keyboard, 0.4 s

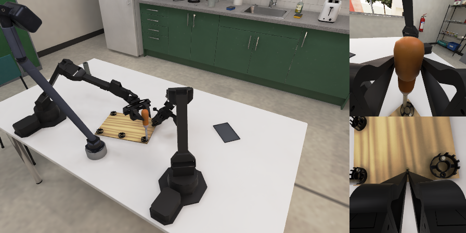R -116 850 1007, -55 84 -3, 26 20 94, 2. L -138 703 889, 59 16 -79, -80 -1 -60, 37. Camera 1633, 0 62 79, 100 0 0

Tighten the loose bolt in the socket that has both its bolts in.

R> x2 L> a1 r25 k1 x5
